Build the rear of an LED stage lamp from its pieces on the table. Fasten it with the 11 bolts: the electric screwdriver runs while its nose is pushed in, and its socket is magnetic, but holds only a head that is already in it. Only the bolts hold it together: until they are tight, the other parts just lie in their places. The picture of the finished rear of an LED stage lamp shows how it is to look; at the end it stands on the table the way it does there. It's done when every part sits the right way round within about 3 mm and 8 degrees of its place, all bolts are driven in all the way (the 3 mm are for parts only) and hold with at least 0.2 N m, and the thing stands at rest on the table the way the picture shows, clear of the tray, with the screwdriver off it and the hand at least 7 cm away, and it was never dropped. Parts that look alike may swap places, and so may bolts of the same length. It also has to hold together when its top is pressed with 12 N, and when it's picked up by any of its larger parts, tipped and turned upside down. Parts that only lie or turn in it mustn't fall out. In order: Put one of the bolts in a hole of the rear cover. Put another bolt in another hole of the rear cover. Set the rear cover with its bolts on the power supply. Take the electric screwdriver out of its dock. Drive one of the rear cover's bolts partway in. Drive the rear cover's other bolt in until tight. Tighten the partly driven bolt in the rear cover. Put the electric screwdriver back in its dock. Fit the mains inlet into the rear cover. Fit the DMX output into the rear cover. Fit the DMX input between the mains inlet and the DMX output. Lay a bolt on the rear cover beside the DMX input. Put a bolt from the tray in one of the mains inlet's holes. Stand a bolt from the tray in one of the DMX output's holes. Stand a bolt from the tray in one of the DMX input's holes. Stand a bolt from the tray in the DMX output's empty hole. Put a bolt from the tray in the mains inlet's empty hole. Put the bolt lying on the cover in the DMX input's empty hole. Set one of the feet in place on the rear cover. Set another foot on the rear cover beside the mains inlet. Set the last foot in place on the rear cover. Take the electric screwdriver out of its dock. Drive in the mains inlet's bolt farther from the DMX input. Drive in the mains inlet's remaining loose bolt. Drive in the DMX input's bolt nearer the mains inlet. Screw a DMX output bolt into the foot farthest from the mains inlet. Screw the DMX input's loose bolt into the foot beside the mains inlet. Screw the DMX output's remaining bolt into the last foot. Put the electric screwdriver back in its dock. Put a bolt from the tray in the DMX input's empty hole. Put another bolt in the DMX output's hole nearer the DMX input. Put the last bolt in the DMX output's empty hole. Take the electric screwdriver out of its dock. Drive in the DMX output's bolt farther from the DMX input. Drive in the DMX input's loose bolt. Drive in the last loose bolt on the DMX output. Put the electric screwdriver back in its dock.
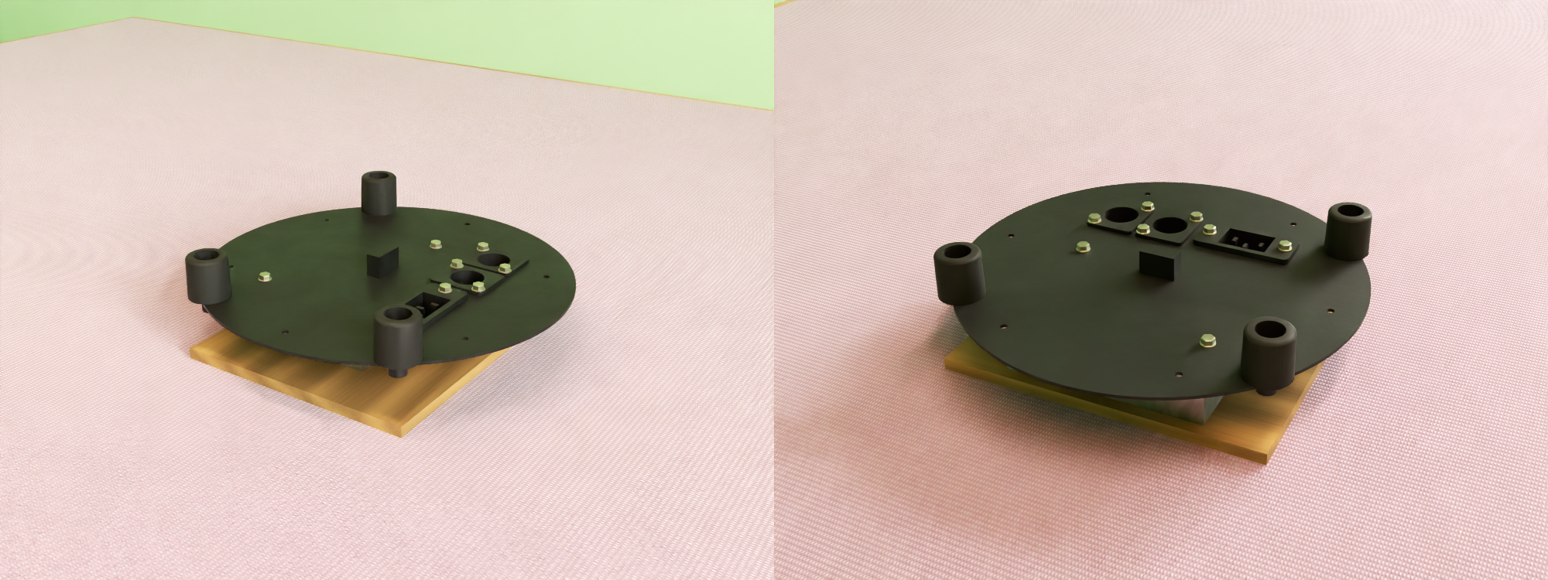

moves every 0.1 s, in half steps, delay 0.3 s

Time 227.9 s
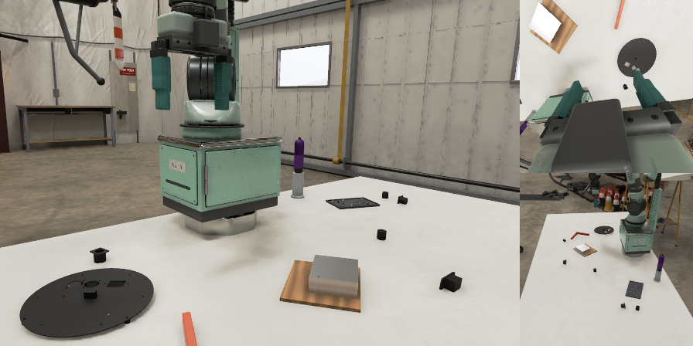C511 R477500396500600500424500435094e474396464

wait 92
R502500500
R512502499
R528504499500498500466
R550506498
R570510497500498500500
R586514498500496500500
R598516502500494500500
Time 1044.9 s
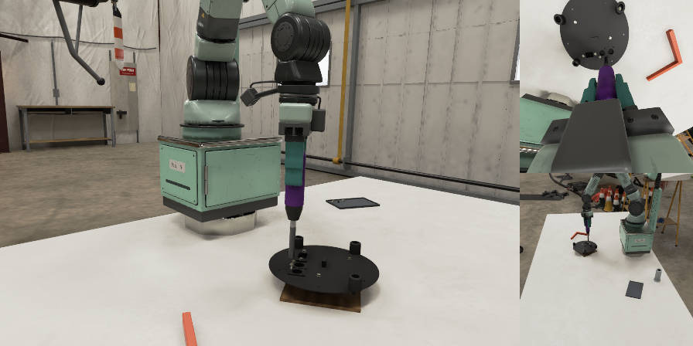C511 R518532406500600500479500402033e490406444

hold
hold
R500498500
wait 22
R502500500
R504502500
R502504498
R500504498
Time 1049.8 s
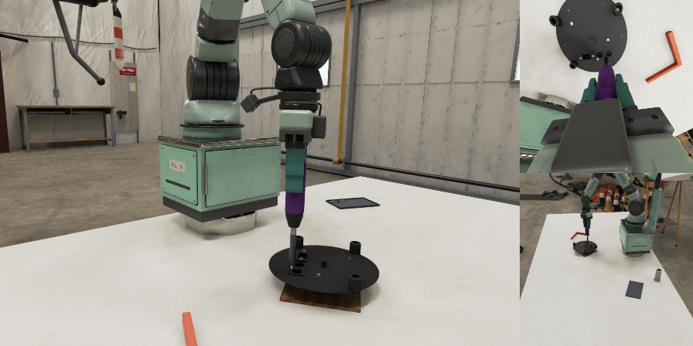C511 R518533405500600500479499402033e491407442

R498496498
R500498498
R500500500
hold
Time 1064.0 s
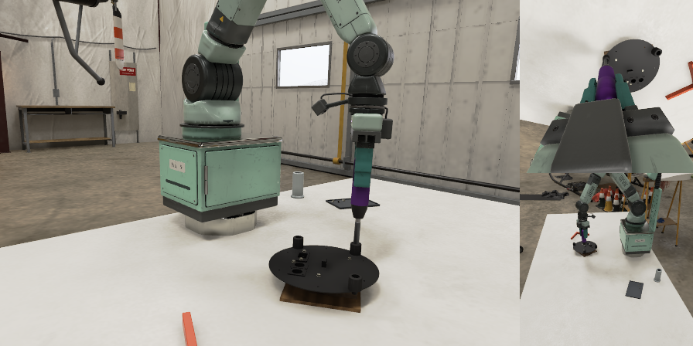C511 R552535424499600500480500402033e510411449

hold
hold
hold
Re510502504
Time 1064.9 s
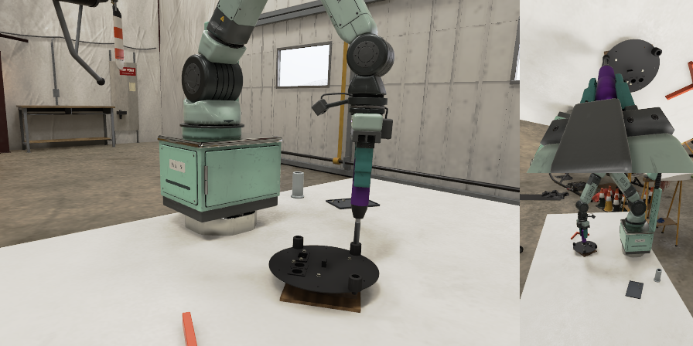C511 R552535424499600500479500402033e511411450

hold
hold
hold
hold
hold
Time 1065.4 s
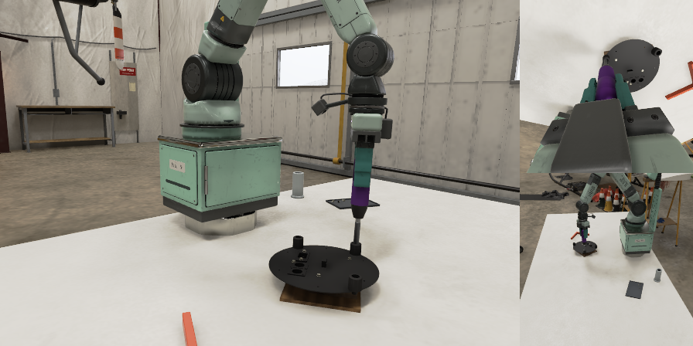C511 R552535424499600500479499402033e511411450

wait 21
Re497506488
Re489508478
Re483508469
Re481510467
Re478512465
Re481512467
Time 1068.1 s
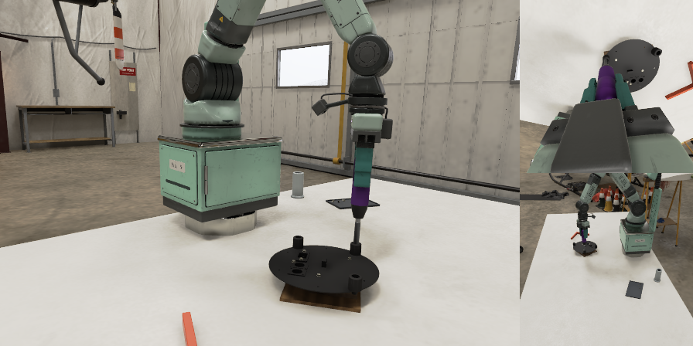C511 R552535424499600499479499402033e508411447

hold
hold
hold
hold
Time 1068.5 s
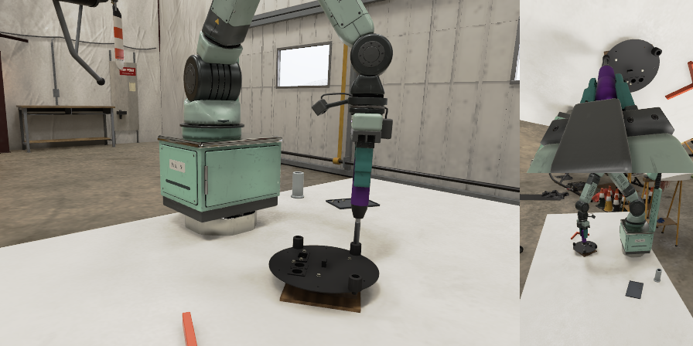C511 R552535424499600499479499402033e504412441

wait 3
Re500506490
hold
Re495508486
hold
hold
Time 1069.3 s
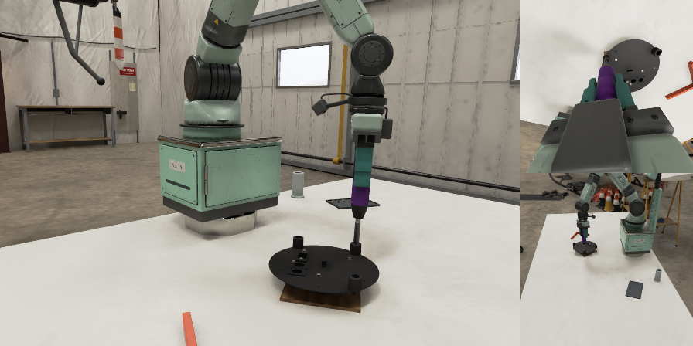C511 R552535424499600500479499402033e503413441

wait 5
R500506500
R500502500
R500492500
R500482500
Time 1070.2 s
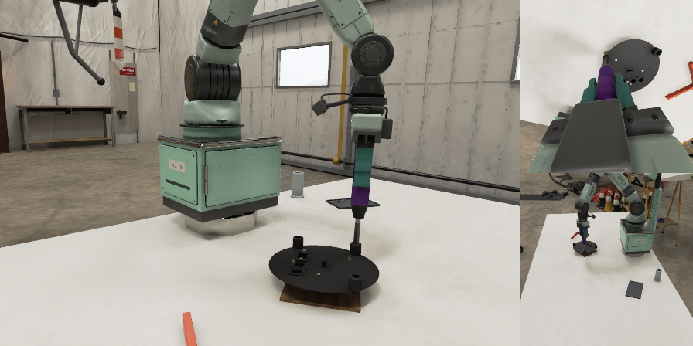C511 R552535424499600500479499402033e503413440

R502472502
R504462508500498500500
R515460519500494500500
R528464535500492500500
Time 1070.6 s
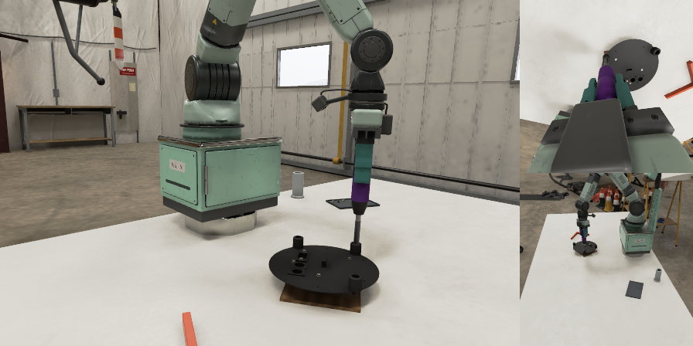C511 R552531424500600499479499402033e501411441

R540468554500488500500
R549474572500484500500
R552478584500480500500
R550480588500480500500
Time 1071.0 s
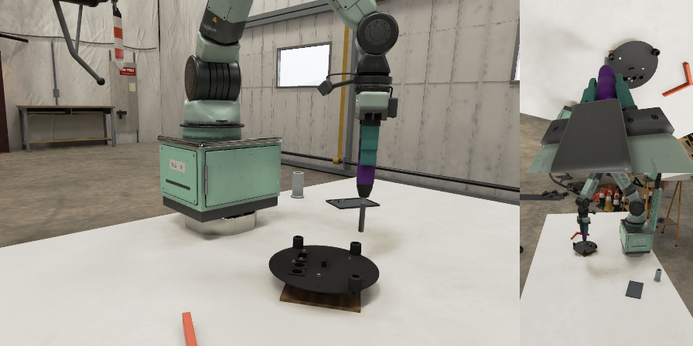C511 R557524431500600499485499401033e501408447

R546482592502480500500
R544484594502480498500
R538486594500480498500
R532486599500480500500
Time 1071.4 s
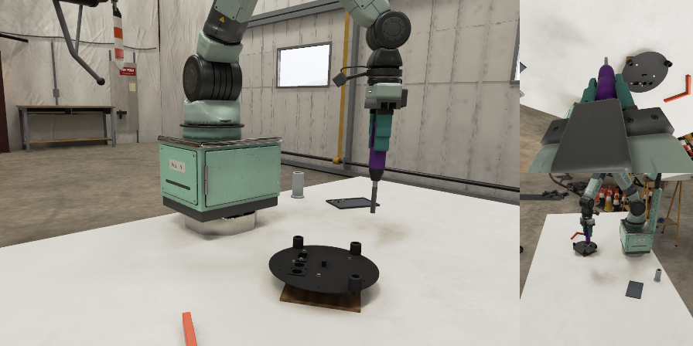C511 R569519453500600499502500400033e507407453

R524486599500480500500
R520488601500480500500
R514490599500480500500e523504525
R511490604502480500500
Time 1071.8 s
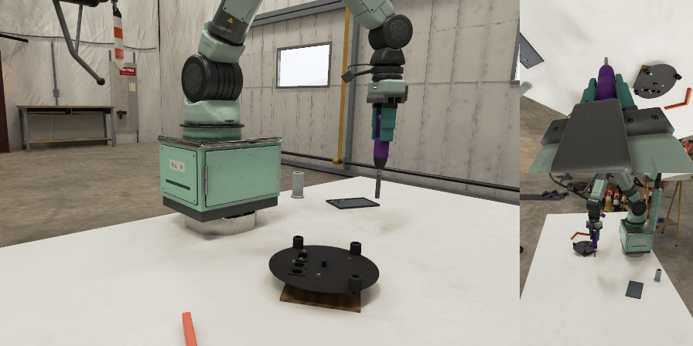C511 R576517474500600499517499401033e513407461

R504490602502482500500
R498492602500480500500
R492494602500480500500
R484494603502480500500
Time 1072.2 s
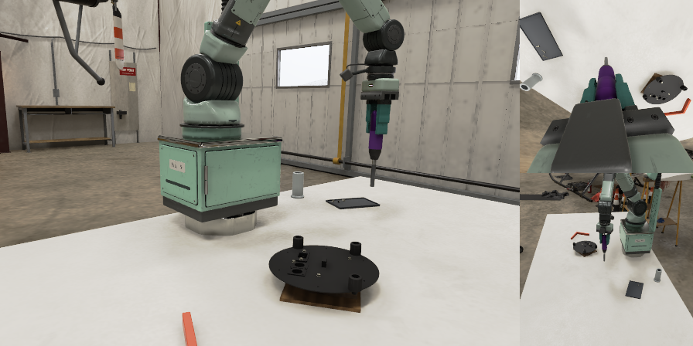C511 R577515494500600500529500404033e518407467

R478494601502480500500
R474494599500480500500
R468494601500478500500
R464496596500478500500
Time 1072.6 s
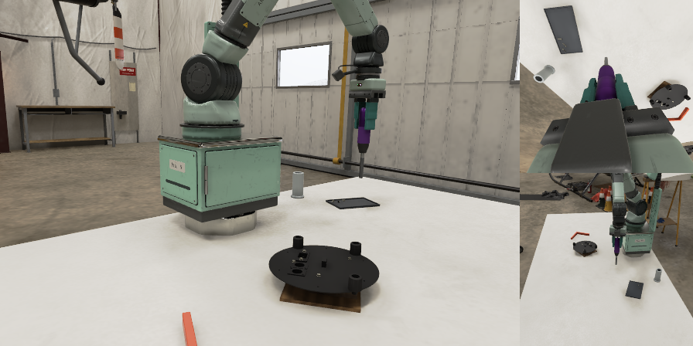C511 R575514515500600500543500410033e521407476

R458498592500480500500
R452498592502480500500
R446500586502480500500
R440502587500480500500e508506540
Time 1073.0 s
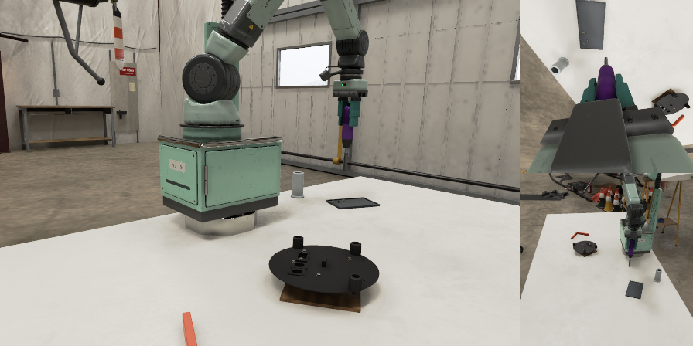C511 R567514537500600499557499418033e524408486

R436502583500480500500
R433502577500478500500
R433508569502480500500
R435516561502482500500
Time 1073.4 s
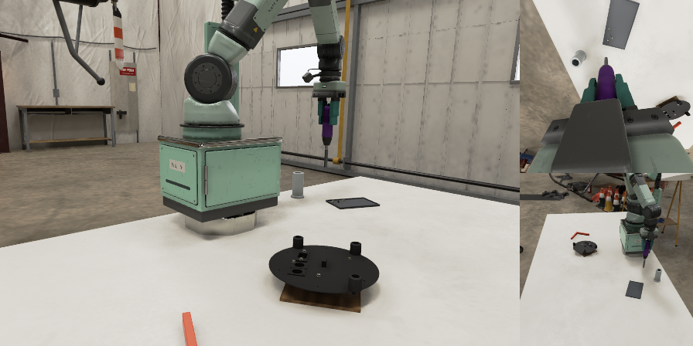C511 R554514556501600500569499427033e525409495

R446530548500486502500
R462546536500490502500
R479560519500494500500
R490572506
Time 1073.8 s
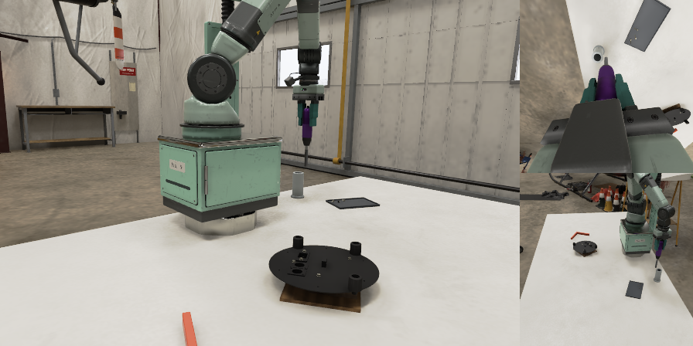C511 R541518569500600500578500437033e525410505

R498574502
R500566500
R500548500
R500530500
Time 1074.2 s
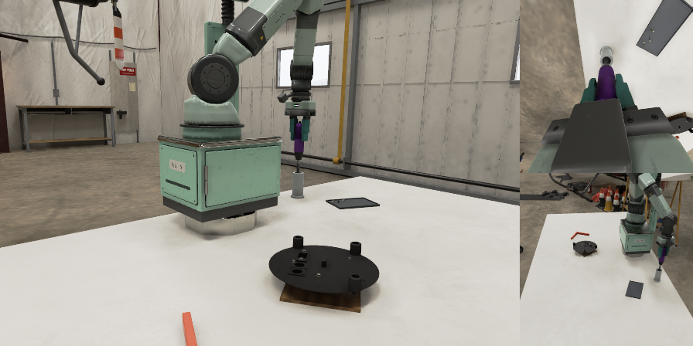C511 R538535572500600500580500439033e531417514

R500514500
hold
R500500498
hold
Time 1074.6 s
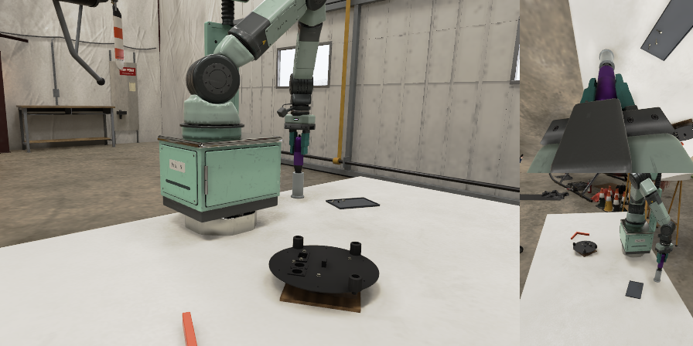C511 R538542572500600500580500439033e533421518

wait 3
R500500500
R500502500
R500504500
R500504502
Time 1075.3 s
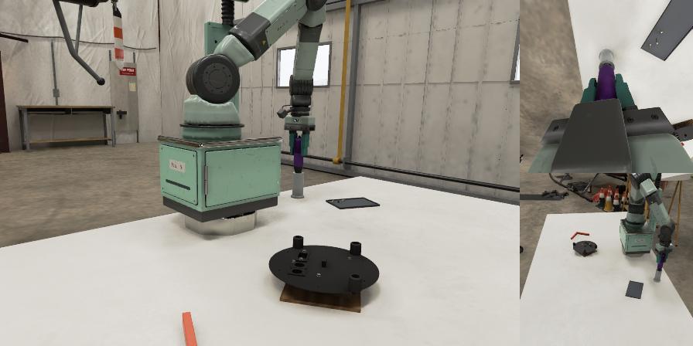C511 R538542571500600500580500439033e533421518

R500506502
R500498500
hold
hold
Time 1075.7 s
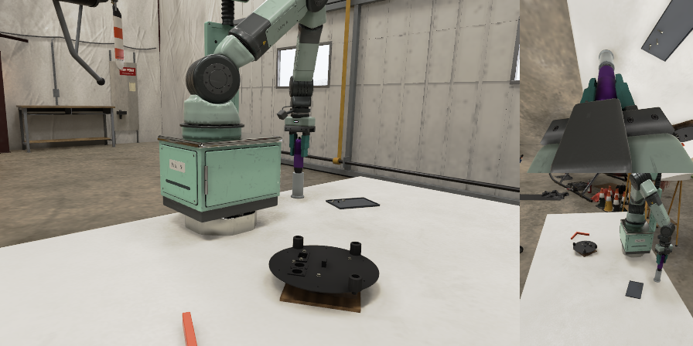C511 R538543571501600500580499439033e534422519

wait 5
R500500500500500500530
hold
hold
hold
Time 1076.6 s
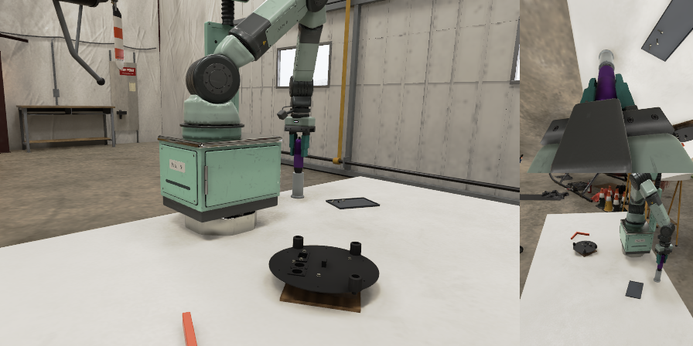C511 R538543571500600500580500439033e534422518

hold
hold
hold
hold
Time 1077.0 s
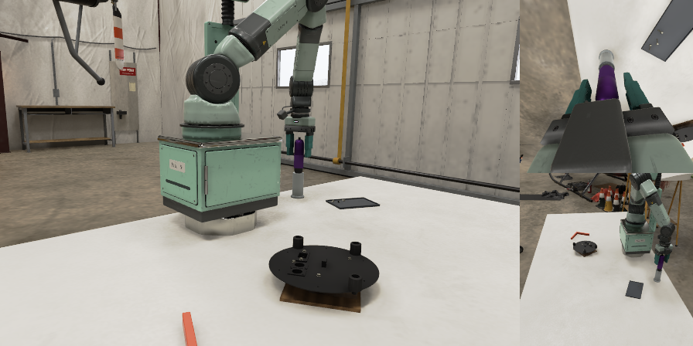C511 R538543571500600500580500439063e534422518

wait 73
R500496500
R500484500
R500466500
R500438500
R500414500
R502400500500502500500
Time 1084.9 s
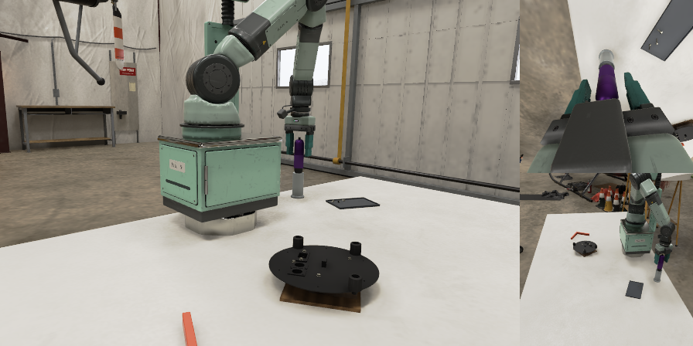C511 R538540571500600500580500440063e532420516

R504396500500506500460
R506418498500512500460
R508452496500520502460
R512480495500528502467
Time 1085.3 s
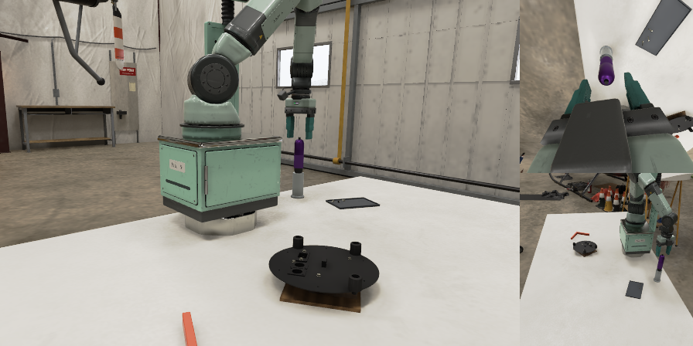C511 R538518571501600501578500438063e524410507

R512504493500534500500
R514516491498536500500
R514520491498538500500
R514522491500538500500
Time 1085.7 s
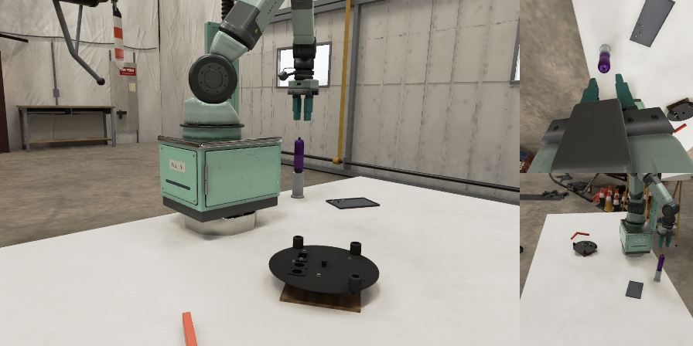C511 R540513570500600501565500424022e520407505

R514522491500538500500
R516522491500538500500
R516522491500536500500
R516522491500538500500e510508506
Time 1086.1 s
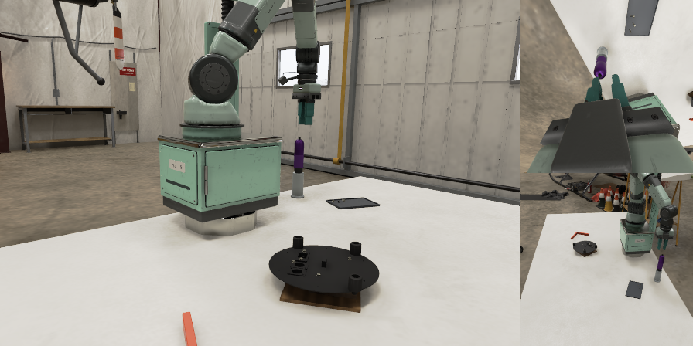C511 R543517569500600500544500410022e521408508

R514522491500538500500
R514522491500536498500
R514524491500536498500
R516524493500538500500
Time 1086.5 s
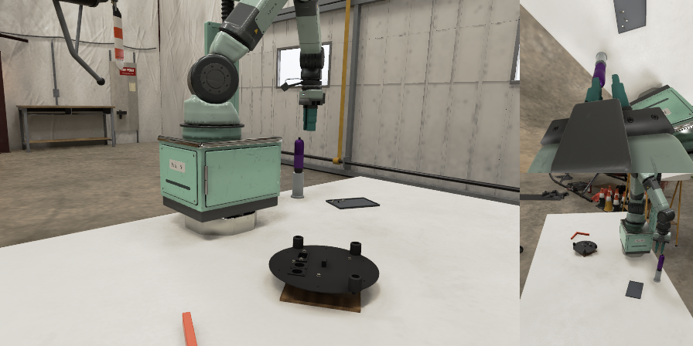C511 R546522567500600500516500401022e523410509

R514524493500538500500
R514522491500536500500
R514522491500536500500
R514524491500538500500
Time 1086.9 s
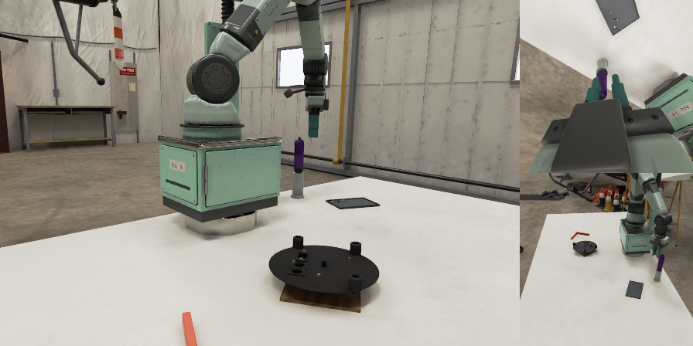C511 R550527565501600500485500401022e524411512

R514526491500538500500
R516524491500536500500
R516524491500538500500
R514526491500538500500
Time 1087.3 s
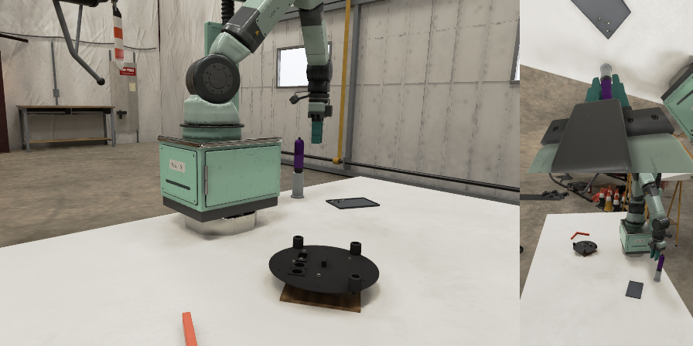C511 R552532563500600499461500408022e525413515

R514526493500538498500
R516524493500538498500
R516524493502536500500
R514526491504536502500
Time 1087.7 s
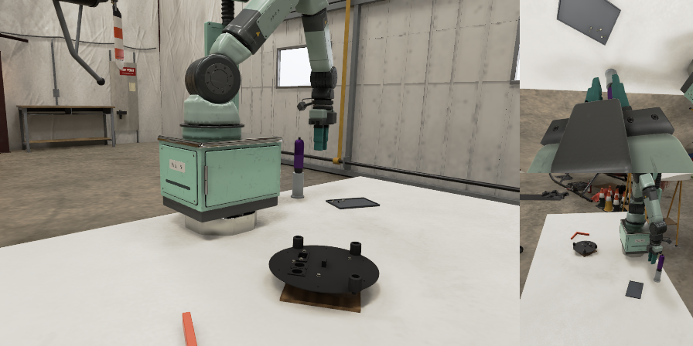C511 R555538561500600499437499422022e527416518

R512524493506534504500
R514524491510534508500
R514522491514532507500
R512522491518532509500
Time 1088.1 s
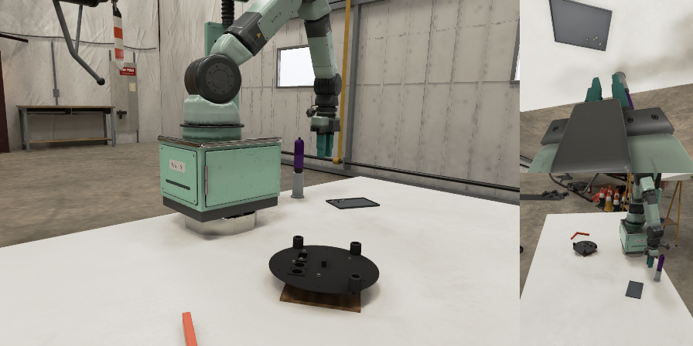C511 R559544559499600502416500445022e530419520

R510520494520530509500
R512520493522528507500
R512518493524526507500
R510520494526528507500
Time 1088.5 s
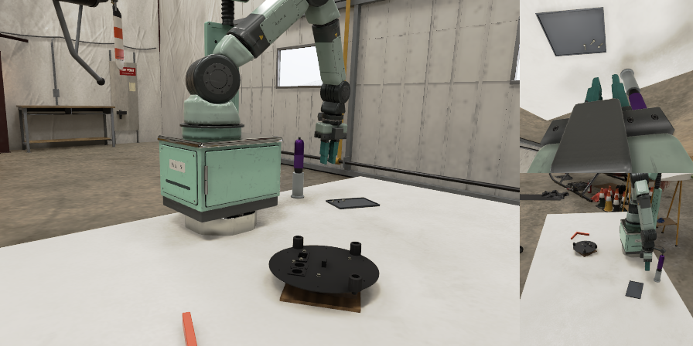C511 R561548558494599516406500467022e537423512

R510520494526528505500
R510520494526526503500
R512520493528526501500
R512520493528528501500
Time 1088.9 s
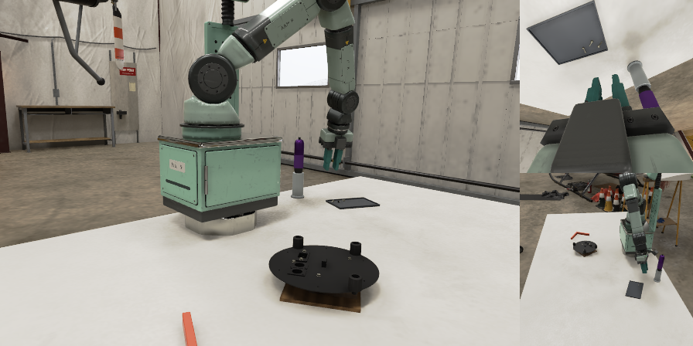C511 R563552557495595532401500484022e545428498

R512520495526528499500
R510520494526526497500
R510520494526526497500
R512520493526528495500e516580417
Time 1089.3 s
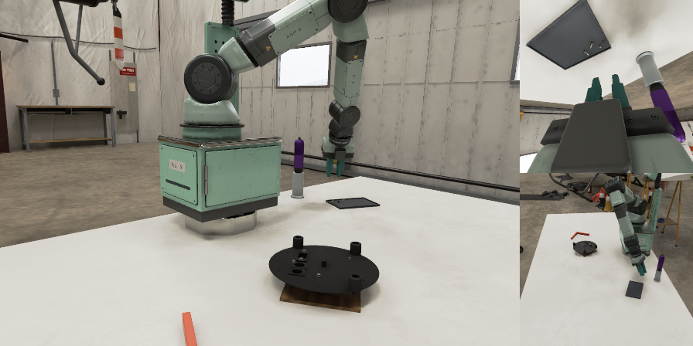C511 R566557555502586551400500505022e552439480

R510520494526528493500
R510522494526528493500e507592426
R510522494526526491500
R510524496524526491500
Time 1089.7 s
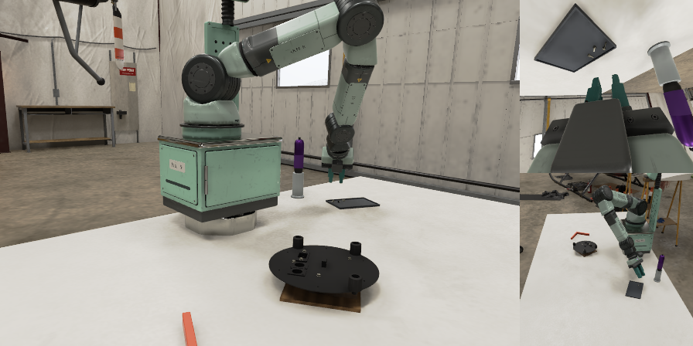C511 R568562554519573565404501527022e556456462

R508524496522524491500
R508522496518520491500
R506522496512514493500
R502518498506508496500
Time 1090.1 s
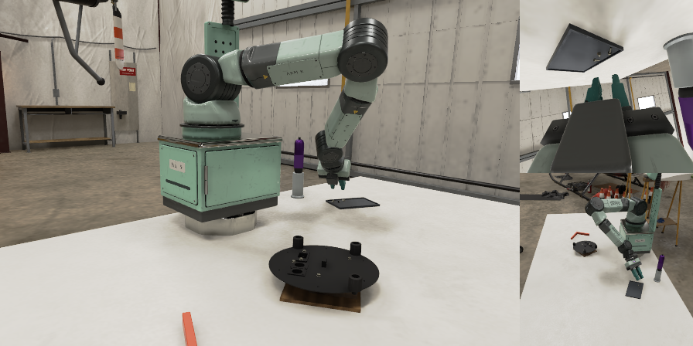C511 R570566553534561571410500543022e555478449

R500512500504504498500
hold
R500502500
R500500500
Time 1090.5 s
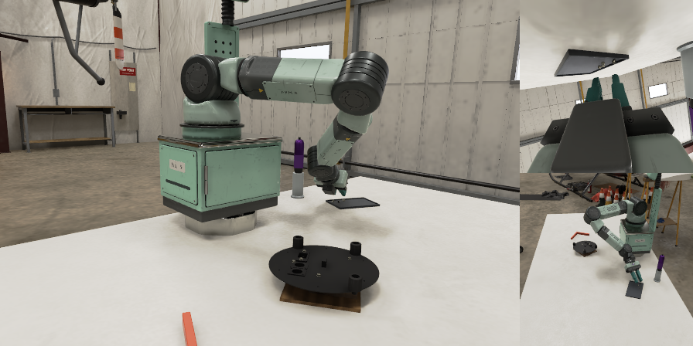C511 R571570552543554572414500551022e553489445

hold
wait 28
R500500500500500500488
R500502500
R500506500500498500500
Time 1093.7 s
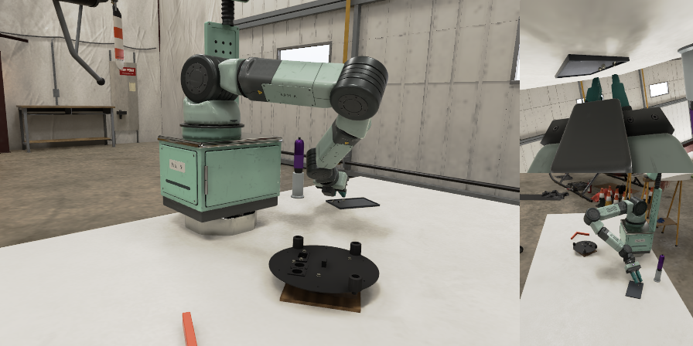C511 R571570552543553573414500551022e553489445

R500510502500496500500
R502510500500496500500
R502510500500496500500
R500512500500496500500
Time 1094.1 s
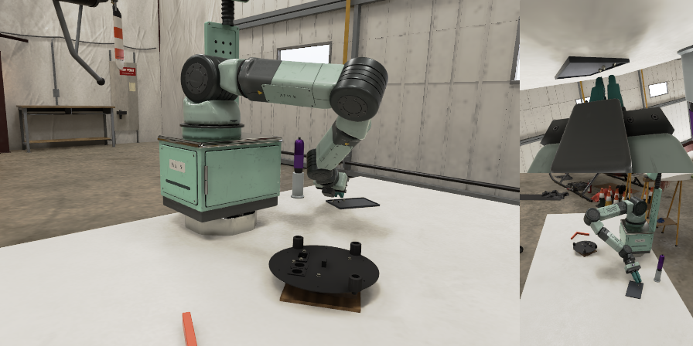C511 R571572553542553573413500550010e553490445

R500512502500496500500
R500510500
R500508500500498500500
R500508500
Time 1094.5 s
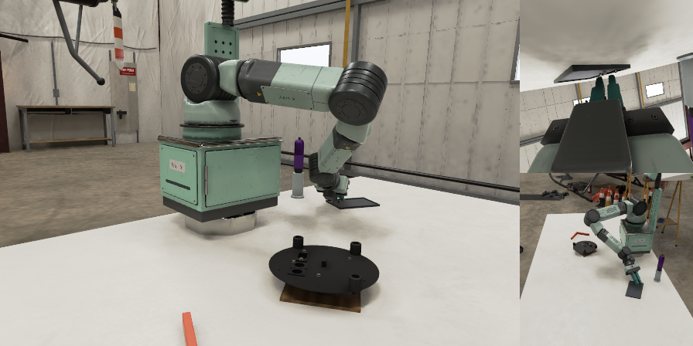C511 R571574553540553575412500547010e553492444

R500506500
R500506498
hold
R500500500
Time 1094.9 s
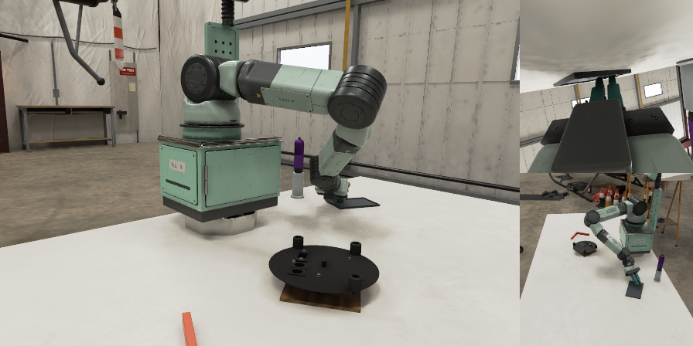C511 R571576553540553575412500547010e552494444

hold
hold
hold
hold
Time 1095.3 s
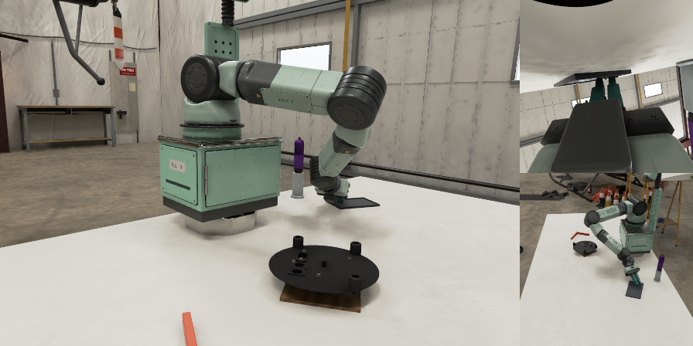C511 R571576553540553575412500547010e552494444

hold
hold
hold
R500500500500500500490
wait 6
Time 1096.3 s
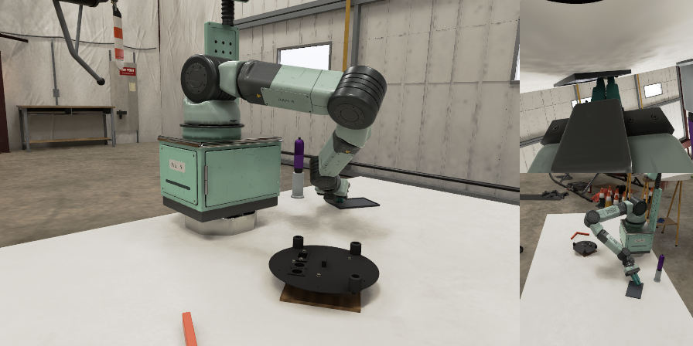C511 R571576553540553575412500547006e552494444

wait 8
R500496498
R502490496498500500500
R507484486496502500500
R513478471494504502500
R522476451490504506500
R529478433484506509500
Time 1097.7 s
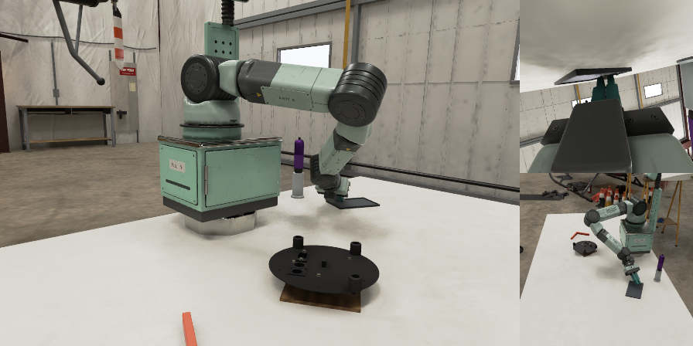C511 R572574551540554574412501547006e552491444

R532480417482508511500
R534484406481510513500
R530486401481510513500
R524486403481508513500
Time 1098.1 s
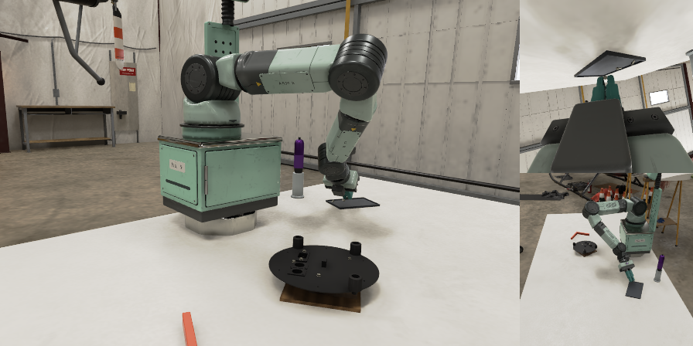C511 R577569538540563566414500551006e550475440

R520486403481508513500
R516486399481510513500
R508488400481510515500
R504488398481510515500
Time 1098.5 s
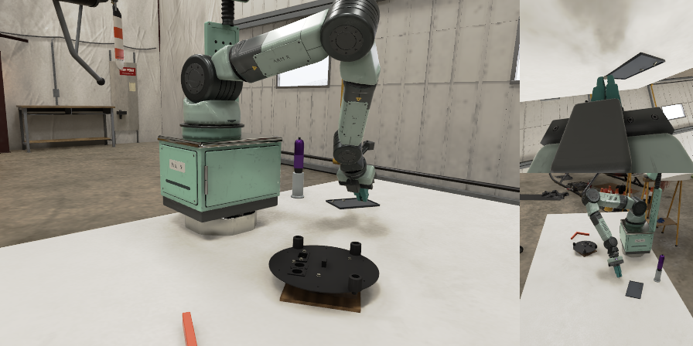C511 R583566516537576553418500557006e543456438

R500490398481508515500
R494492398481508515500
R488492398481510517500
R484492399481510517500
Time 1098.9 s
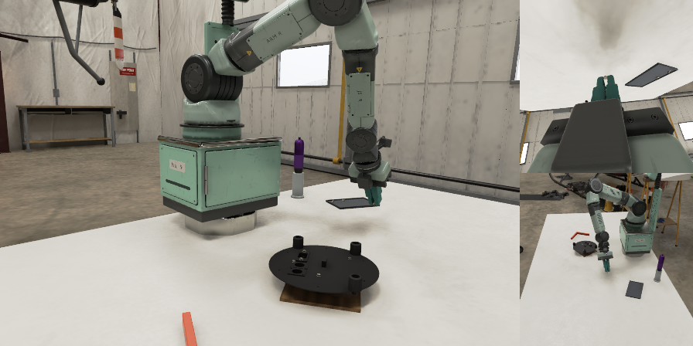C511 R584563494532586540422500563006e537442439

R478494401481510517500
R470494401481510517500
R464494405483510517500e489472517
R460494406483508519500
